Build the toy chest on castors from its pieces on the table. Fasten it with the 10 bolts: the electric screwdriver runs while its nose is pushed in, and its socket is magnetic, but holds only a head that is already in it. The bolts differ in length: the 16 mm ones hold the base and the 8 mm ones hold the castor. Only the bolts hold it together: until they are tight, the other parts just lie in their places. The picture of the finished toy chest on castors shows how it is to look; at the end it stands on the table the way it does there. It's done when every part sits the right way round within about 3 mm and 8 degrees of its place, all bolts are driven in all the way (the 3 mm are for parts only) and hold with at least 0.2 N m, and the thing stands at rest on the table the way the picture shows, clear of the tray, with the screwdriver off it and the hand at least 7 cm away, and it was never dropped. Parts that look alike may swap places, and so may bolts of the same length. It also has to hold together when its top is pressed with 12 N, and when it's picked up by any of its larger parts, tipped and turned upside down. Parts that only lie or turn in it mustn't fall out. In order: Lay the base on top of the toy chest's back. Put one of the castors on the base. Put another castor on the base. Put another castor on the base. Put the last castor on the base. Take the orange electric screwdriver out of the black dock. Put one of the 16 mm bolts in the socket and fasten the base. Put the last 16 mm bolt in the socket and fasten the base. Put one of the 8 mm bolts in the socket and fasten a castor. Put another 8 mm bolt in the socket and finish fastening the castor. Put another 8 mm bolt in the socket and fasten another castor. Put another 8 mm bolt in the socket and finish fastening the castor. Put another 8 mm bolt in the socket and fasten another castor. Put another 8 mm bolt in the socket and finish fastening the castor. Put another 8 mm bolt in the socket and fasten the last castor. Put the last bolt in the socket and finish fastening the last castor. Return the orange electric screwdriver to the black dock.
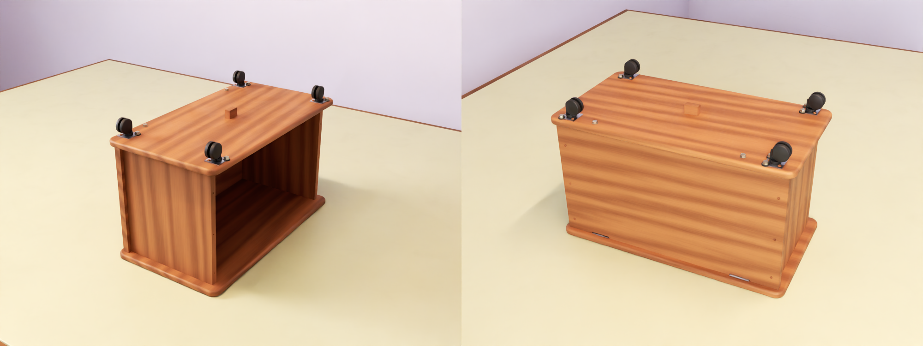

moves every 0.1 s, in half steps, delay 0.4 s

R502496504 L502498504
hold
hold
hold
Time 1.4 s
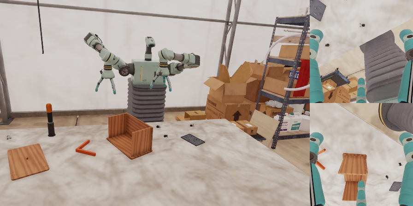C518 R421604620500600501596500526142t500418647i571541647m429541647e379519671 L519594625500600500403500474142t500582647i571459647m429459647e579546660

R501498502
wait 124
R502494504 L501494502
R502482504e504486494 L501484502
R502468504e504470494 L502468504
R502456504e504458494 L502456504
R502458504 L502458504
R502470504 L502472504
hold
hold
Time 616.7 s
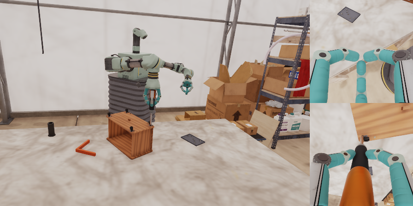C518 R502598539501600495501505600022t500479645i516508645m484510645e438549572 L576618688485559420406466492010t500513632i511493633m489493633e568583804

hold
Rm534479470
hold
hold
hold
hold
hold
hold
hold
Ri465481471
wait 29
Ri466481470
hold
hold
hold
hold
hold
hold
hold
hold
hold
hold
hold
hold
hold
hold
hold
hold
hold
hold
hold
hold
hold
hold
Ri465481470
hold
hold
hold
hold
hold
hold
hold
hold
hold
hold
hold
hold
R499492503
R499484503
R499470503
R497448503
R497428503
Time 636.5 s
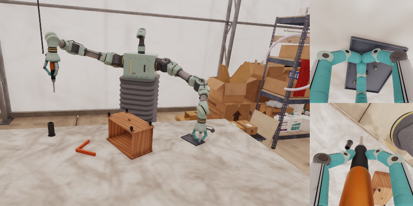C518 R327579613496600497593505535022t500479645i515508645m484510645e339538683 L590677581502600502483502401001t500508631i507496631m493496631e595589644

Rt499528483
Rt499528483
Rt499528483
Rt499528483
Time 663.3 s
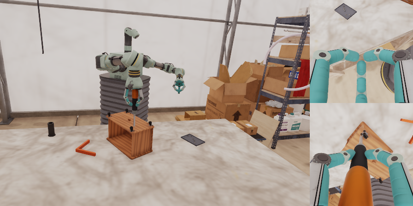C518 R479592518503600501421502561021t500479645i515507644m485510645e426546566 L561619694493559420408466483010t500513633i511493633m489494632e542586808

hold
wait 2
Ri466482471m533479470
R497500503
R498506505
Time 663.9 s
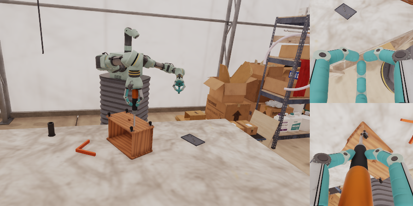C518 R479592518503600501421502561021t500479645i515507644m486510645e426546566 L561619694493559420408466483010t500513633i511493633m489494632e542586808

R498514505
R498520505
R500518504
R500514504
R500508504
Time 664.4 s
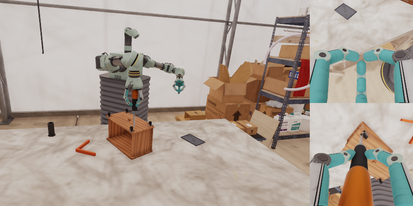C518 R478593518503600501421502561021t500479645i515507644m486511645e426546566 L561619694493559420408466483010t500513633i511493633m489494632e542586808

R498506505
R497502503
R497500503
R499500503
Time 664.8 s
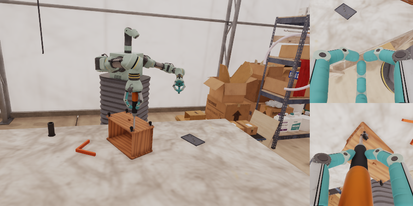C518 R479597518503600501421502561021t500479645i515507644m486511645e425548565 L561619694493559420408466483010t500513633i511493633m489494632e542586808

hold
R500500504
hold
hold
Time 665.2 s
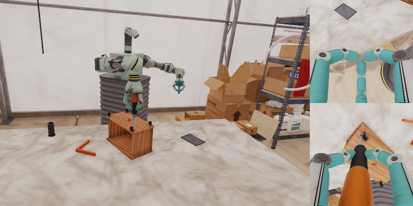C518 R478598518503600501421502561021t500479645i515507644m486511645e425549565 L561619694493559420408466483010t500513633i511493633m489494632e542586808

hold
hold
hold
hold
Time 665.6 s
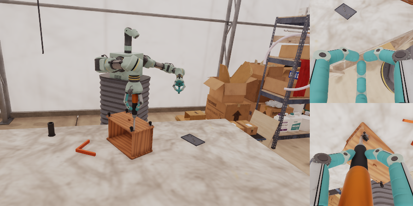C518 R479599518503600501421502561021t500479645i515507644m486511645e425549565 L561619694493559420408466483010t500513633i511493633m489494632e542586808

hold
hold
hold
hold
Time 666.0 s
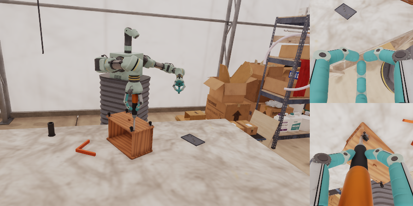C518 R479599518503600501421502561021t500479645i515507644m486511645e425549565 L561619694493559420408466483010t500513633i511493633m489494632e542586808

R497496503
R497500503
R497504503
R499512503t500526485i469484475m531480474
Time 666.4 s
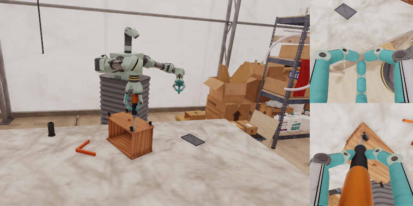C518 R479599518503600501421502561021t500479645i515507644m486511645e425549565 L561619694493559420408466483010t500513633i511493633m489494632e542586808

R497518503t500512494i484492491m515490491
R496524502501500502500t500499500i500500501m500500501
R493526499t500498500i501501500m498501500
R492530497502500504500t500501500i499500500m500499500
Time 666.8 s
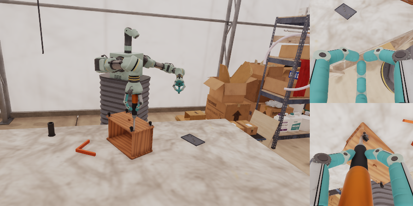C518 R479599518503600501421502561021t500479645i515507644m486511645e425550565 L561619694493559420408466483010t500513633i511493633m489494632e542586808

R491534495t500500499i500500499m499500500
R491540493t500497500i502502500m497502500
R491542493503502501500t500489501i511508501m488506501
R492544492t500493502i508507502m492503501
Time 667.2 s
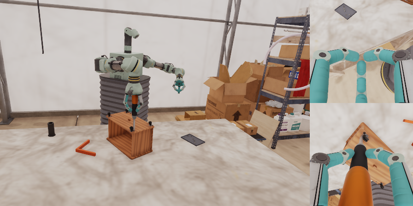C518 R478600519503600500420502561025t500476645i517508645m484512645e425550565 L560619695493559420408466483010t500513633i511493633m489494632e542586808

R492546490502502499500t500495501i508506501m493502501
R492548490t500500501i500501501m499499501
R491548489503500501500t500504500i497499500m502498500
hold
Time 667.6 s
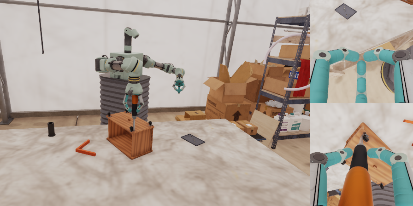C518 R479601519503600500420503561038t500470646i522512646m478515646e425551565 L561619695493559420408466483010t500513633i511493633m489494632e542586808

Rt500501500i499499500m501499500
Rt500508497i489494496m511493496
Rt500516494i480488490m520488490
Rt500519492i477486487m524486487
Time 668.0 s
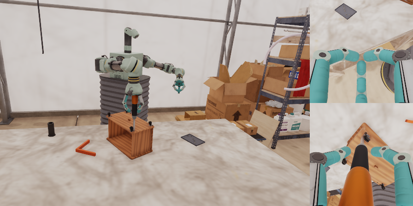C518 R479601518505600500421504561041t500470647i524514646m476514647e425551565 L561619695493559420408466483010t500513633i511493633m489494632e542586808

Rt500520490i475485483m525485483
R491546493t500527484i467481473m534481472
hold
R491546495m533481473
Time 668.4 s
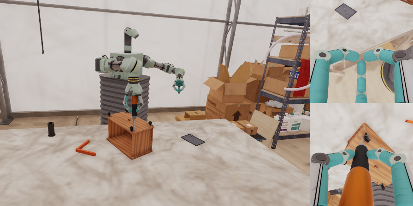C518 R479601518505600500421504561024t500478644i517510644m483510644e426551565 L561619695493559420408466483010t500513633i511493633m489494632e542587807

hold
R489546494
R489546494
hold
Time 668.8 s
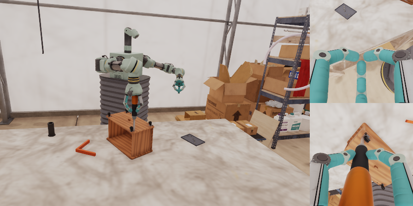C518 R479601518505600500421504561022t500479644i516509644m484510644e426551565 L561619695493559420408466483010t500513633i511493633m489494632e542587807

hold
hold
hold
hold
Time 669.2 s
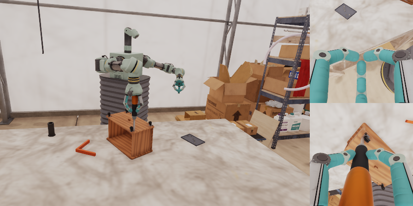C518 R479601518505600500420504560022t500479644i516509644m484510644e426551565 L561619695493559420408466483010t500513633i511493633m489494632e542586808

R489546494
hold
hold
hold
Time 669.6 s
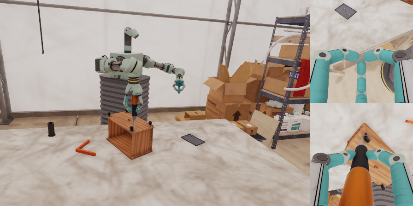C518 R479601518505600500420504560022t500479644i516509644m484510644e425551565 L561619695493559420408466483010t500513633i511493633m489494632e542586808

hold
R489546494
hold
R491548493
